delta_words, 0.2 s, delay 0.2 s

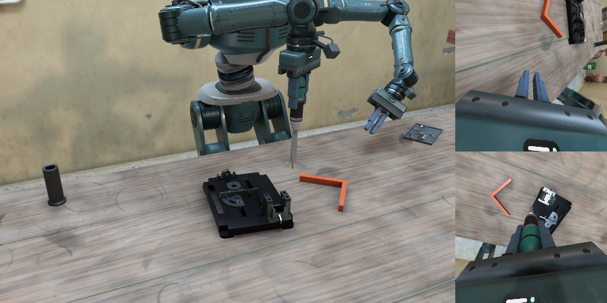R 161 357 958, 0 100 0, -61 0 -79, 30. L 454 567 1271, -57 69 -45, -82 -54 22, 10. Base. Camera 655, 0 45 89, 100 0 0

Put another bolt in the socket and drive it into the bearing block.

R left 38 down 16 near 68 tipaway 0 close 30 L right 82 down 13 away 55 tipaway 21 ccw 18 tipright 4 B500500500
